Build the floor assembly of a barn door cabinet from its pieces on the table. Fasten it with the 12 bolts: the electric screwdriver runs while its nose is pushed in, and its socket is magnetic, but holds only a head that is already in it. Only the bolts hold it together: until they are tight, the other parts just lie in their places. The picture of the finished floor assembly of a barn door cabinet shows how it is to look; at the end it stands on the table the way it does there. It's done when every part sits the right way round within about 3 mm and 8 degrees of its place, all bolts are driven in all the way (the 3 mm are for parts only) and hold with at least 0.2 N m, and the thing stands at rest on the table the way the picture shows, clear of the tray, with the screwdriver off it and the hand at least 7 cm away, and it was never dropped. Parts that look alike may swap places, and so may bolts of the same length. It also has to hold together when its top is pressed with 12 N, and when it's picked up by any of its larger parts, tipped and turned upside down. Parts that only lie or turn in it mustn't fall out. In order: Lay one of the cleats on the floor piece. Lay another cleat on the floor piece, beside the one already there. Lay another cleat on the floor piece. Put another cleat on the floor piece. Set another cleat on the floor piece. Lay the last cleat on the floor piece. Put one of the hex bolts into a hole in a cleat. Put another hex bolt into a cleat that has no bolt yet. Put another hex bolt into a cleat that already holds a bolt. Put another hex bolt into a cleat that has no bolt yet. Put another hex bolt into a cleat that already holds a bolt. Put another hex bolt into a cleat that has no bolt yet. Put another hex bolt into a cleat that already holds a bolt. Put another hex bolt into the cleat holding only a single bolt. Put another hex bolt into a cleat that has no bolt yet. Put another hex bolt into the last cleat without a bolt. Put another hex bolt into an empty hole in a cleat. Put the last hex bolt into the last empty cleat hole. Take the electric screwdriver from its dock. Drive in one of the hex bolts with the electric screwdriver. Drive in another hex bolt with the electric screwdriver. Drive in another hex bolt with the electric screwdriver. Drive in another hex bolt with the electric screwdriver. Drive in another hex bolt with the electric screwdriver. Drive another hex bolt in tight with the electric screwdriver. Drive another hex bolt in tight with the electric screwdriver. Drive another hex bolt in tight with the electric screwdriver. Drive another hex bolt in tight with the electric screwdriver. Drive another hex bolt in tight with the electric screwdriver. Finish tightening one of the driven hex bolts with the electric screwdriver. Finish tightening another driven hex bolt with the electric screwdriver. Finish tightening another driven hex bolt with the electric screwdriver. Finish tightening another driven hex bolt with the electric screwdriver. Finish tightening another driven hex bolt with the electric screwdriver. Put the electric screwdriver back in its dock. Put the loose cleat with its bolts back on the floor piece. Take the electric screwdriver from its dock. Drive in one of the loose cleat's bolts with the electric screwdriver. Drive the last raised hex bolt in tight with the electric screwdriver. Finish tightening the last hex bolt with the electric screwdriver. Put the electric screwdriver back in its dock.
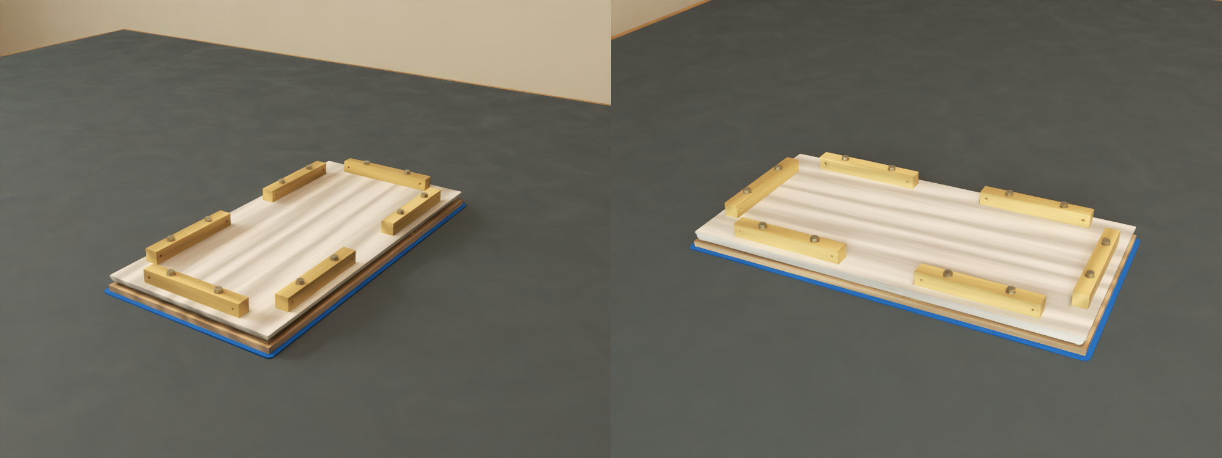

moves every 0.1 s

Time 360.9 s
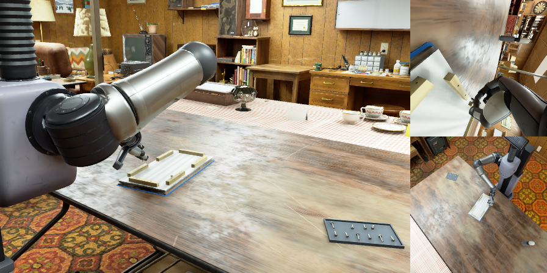C516 R455594530557568546435503576000t515533590i516544591m506536559r492534553e494516458

hold
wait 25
R499500500502500499500
R499501500507501496500
R498503499512501493500e499516508
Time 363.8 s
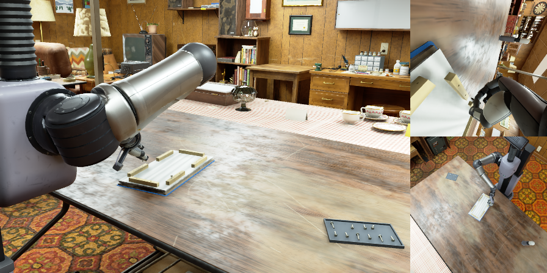C516 R455594530558566547435502576000t515533590i516544591m506536559r492534553e494516459

R498504498515502489500
R497504498517502487500
R497504498517501486500t500501500
R496504498515501488500e488519514
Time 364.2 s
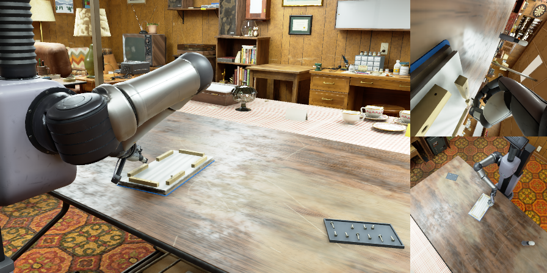C516 R455595530566550556437498577000t515533590i516544591m506536559r492534553e491522463

R497502498511500491500
hold
hold
hold
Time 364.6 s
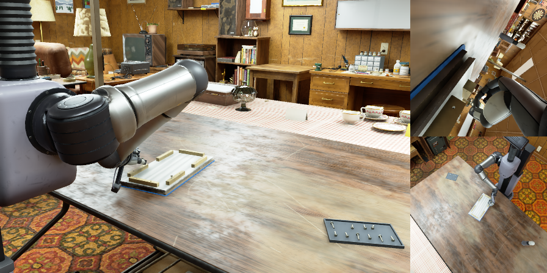C516 R454595530570540560436495577000t515533590i516544591m506536559r492534553e489525465

R499500500
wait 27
R500500500
R500501500
R500502500
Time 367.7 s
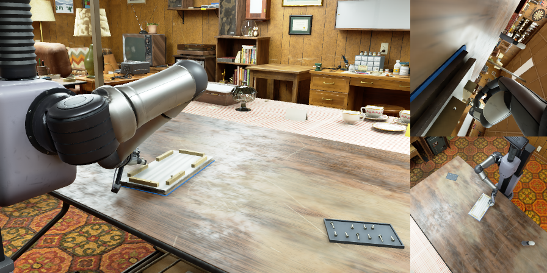C516 R454595530570539560436495577000t515533590i516544591m506536559r492534553e489525465

R500503500
R500504500
R500504500
R499504499
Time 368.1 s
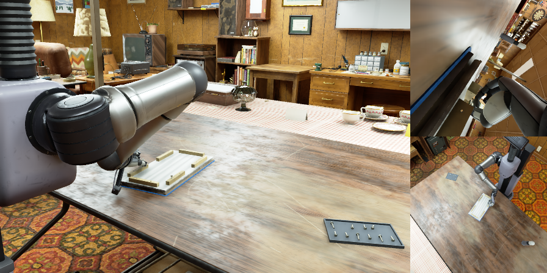C516 R454596530570539560436495577000t515533590i516544591m506536559r492534553e489526466

R499503499
R499503500
hold
hold
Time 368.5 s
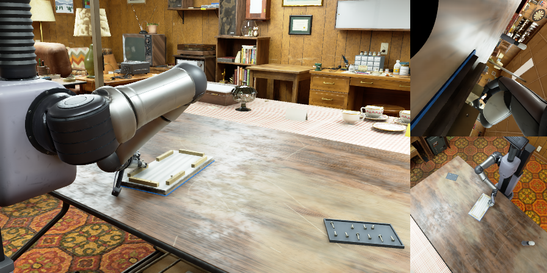C516 R454597530570539560436495577000t515533590i516544592m506536559r492534553e489527466

hold
hold
hold
hold
hold
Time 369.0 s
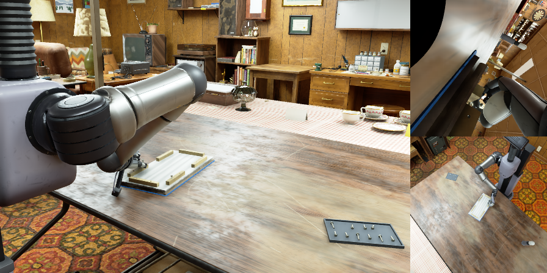C516 R454598530570539560436495577000t515533590i516544592m506536559r492534553e489527466

hold
hold
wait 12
R500498499
R500496500499501501500
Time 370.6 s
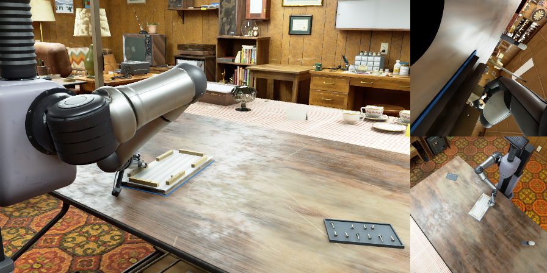C516 R454597530570539560436495577000t515533590i516544592m506536559r492534553e489527466

R500493500498502502500
R500491501496504504500
R499490501492506506500
R499489501489508509500
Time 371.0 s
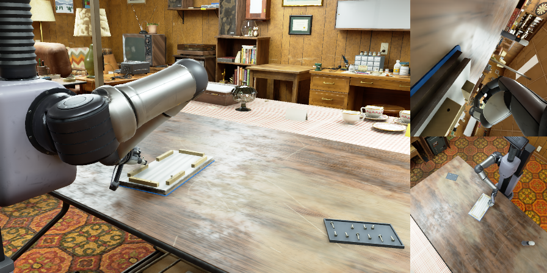C516 R455596530570544556439496579000t515533590i516544592m506536559r492534553e489525465

R497488499486507512500e507487491
R495488498485506515500
R492488495485504517500
R489489492486502519500
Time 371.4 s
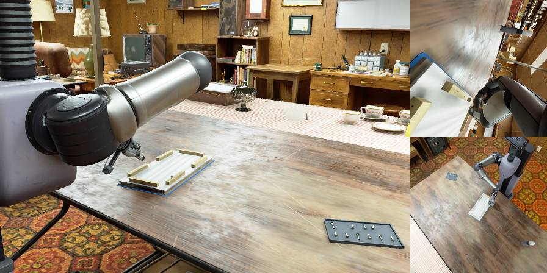C516 R453593529566561543445500584000t515533590i516544592m506536559r492534553e492521462

R483490487487500520500
R477492482487500521500e512495488
R471495477487500521500
R466498474486500521500
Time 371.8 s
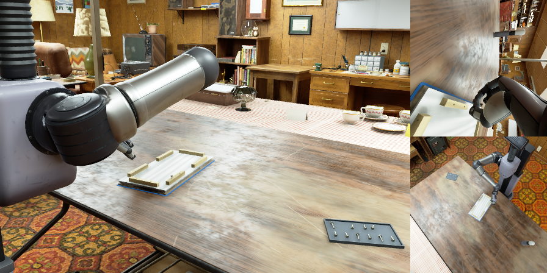C516 R445591523548582531446500584000t515533590i516544592m506536559r492534553e495518458

R464499472486500520500
R463499472486500520500e504505497
R463499472487500520500
R465501473487500521500
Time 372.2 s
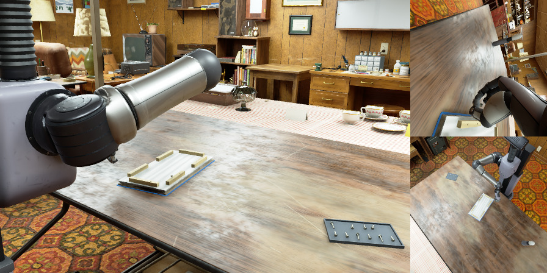C516 R433591514529594519446500584000t515533590i516544592m506536559r492534553e496519458

R470504477487500521500
R475508481486500521500
R482514486486500520500e511522496
R487519491486500520500
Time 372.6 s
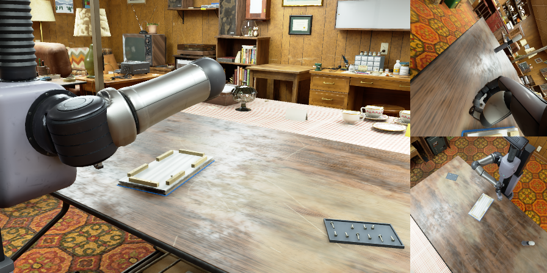C516 R425594508510599506446500584000t515533590i516544592m506536559r492534553e498523457

R492522494487500520500
R494523496487500520500
R496522497489500518500
R497520499491500515500
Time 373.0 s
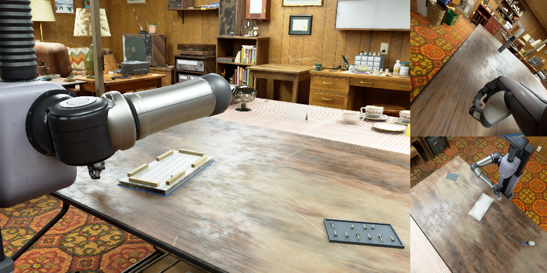C516 R422601505487599491445500584000t515533590i516544591m506536559r492534553e502531455

R498516499494500510500
R499513499
R499509500
R499506500
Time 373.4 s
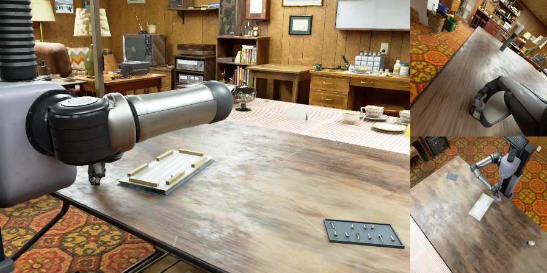C516 R422605505480597487445500584000t515533590i516544591m506536559r492534553e503535455

hold
hold
hold
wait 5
Rt500499500i500501500
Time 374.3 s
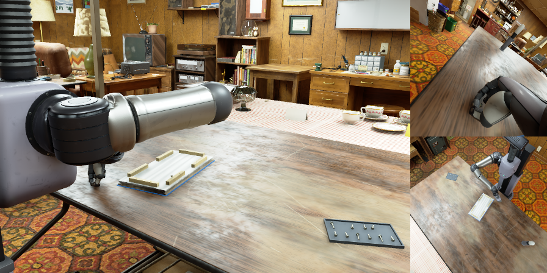C516 R422606505480597487445500584000t515533590i516544591m506536559r492534553e502536455

Rt500497500i500503500
hold
Ri500504500m500500501r500500501
Rm500500502r500500502
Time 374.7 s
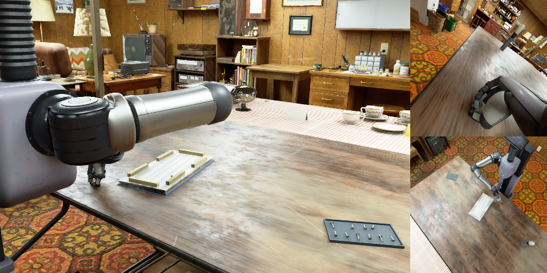C516 R422606505480597487445500584000t515531590i516548591m506536560r492534553e502536455

hold
Ri499500500m500500502r500500502
Ri499500500
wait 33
R500500500
R501500500
R502500501
R502500501
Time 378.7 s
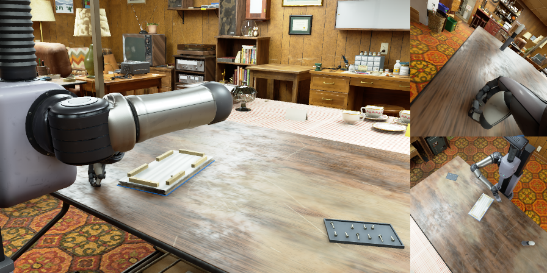C516 R422606505480597487445500584000t515530590i515549591m506536562r492534555e502535455

R502500501
R501500501
R501500501
R500500501
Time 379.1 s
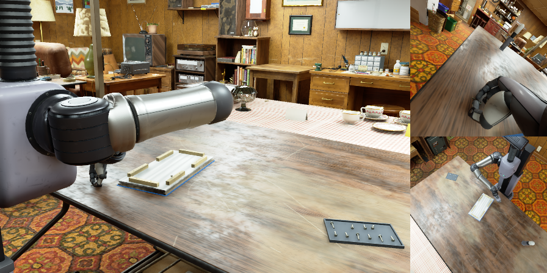C516 R423606506480597487445500584000t515530590i515549591m506536562r492534555e503535455

hold
hold
Rt500504500i501495500
hold
Rt500504500i501495500
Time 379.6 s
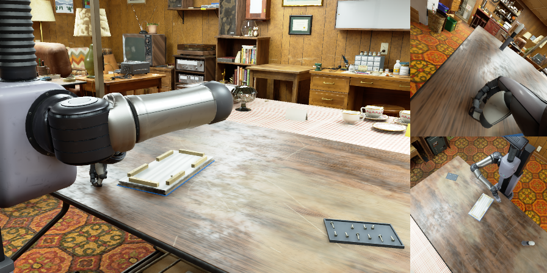C516 R423606506480597487446500584000t515532590i516547592m506536562r492534555e503535455

Rt499503500i500497500
Rt500500499i500499499m499500499r500500499
Rm500500498r500500498
Rm500500498
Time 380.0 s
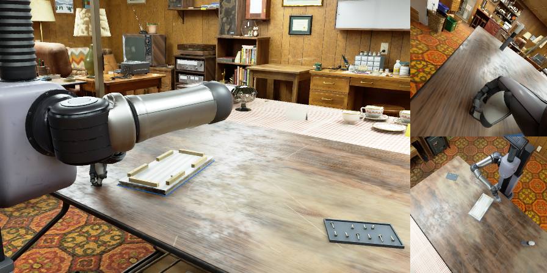C516 R423606506480597487445500584000t515533590i516544591m505536561r492534555e503535455

Rt500501500i500499500m500500498r500500498
hold
hold
hold
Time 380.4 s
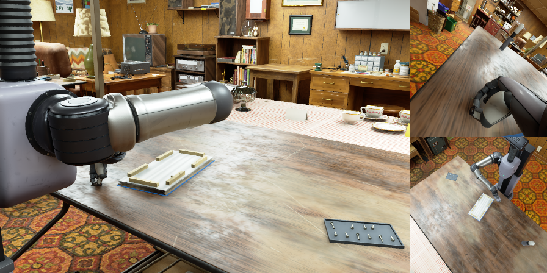C516 R423606506480597487445500584000t515533590i516544592m505536559r492534553e503535455

hold
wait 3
R500498500
R500495500
R501488501502499497500
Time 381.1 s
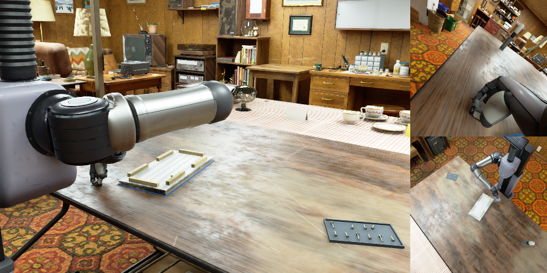C516 R423606506480597487445500584000t515533590i516544592m505536559r492534553e503535454

R501481501504497494500e499486500
R503475502507496489500
R505473503509494485500
R509473506512494483500
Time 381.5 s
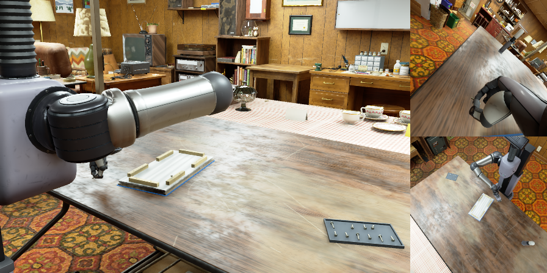C516 R424599507489599492442500582000t515533590i516544592m505536559r492534553e502529455

R513475508513493482500
R518479509513493482500
R521483511513493482500
R523487513514493482500e499484493
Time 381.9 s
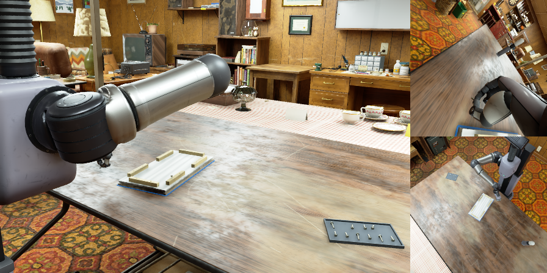C516 R430593510509599506437501577000t515533590i516544592m505536559r492534553e501520454

R524490514514493482500
R526494514515493482500
R526496514515493483500
R525500513515493483500
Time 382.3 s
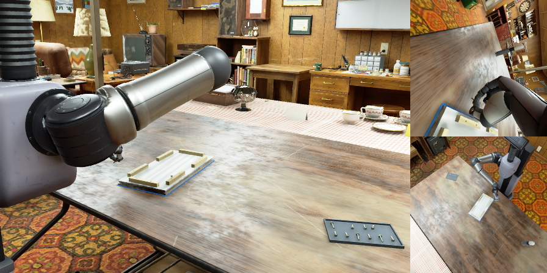C516 R439590515526594522431502573000t515533590i516544592m505536559r492534553e501517452

R523502511516494484500
R521505510516494484500e508512496
R519507508516494484500
R515509506516494485500
